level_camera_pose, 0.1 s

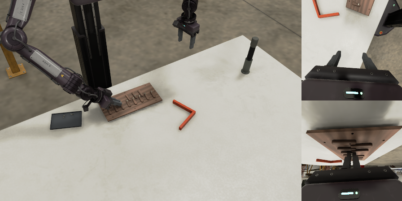R -161 1114 1008, 67 68 30, -46 6 89, 6. L 173 894 1211, 0 100 0, -65 0 76, 68. Base. Camera 1148, 0 74 68, 100 0 0
R460778502567568530454506589006 L543724553500600500435500576068 B500500500

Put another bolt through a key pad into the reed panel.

R460778502567568530454506589021
